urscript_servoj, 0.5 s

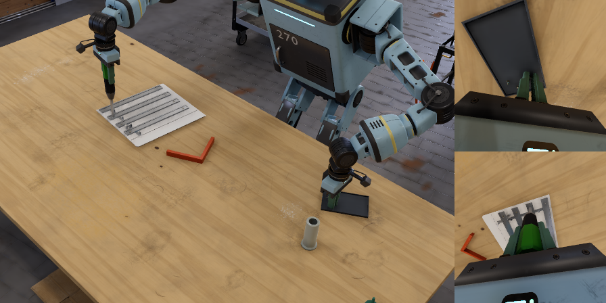R joints 117 45 -103 56 98 -82 21, 617 -442 941, 1 0 -100, -19 -98 -1, 33. L joints 89 71 -94 104 -105 66 128, 418 413 775, -1 0 -100, 100 3 -1, 7. Torso joints 438. Base. Camera 1605 1013 2036, -58 -51 -64, -68 73 3
servoj([2.0361, 0.7870, -1.7949, 0.9780, 1.7079, -1.4339, 0.3623]) # right
rq_move(179) # right
servoj([1.5502, 1.2327, -1.6427, 1.8139, -1.8367, 1.1564, 2.2419]) # left
rq_move(240) # left
set_torso([0.438])
set_base([0.000, 0.000, 0.0000])

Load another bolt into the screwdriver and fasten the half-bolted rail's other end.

servoj([2.0261, 0.7835, -1.7934, 0.9663, 1.7117, -1.4300, 0.3537]) # right
rq_move(255) # right
servoj([1.5516, 1.2285, -1.6405, 1.8204, -1.8397, 1.1617, 2.2525]) # left
rq_move(233) # left
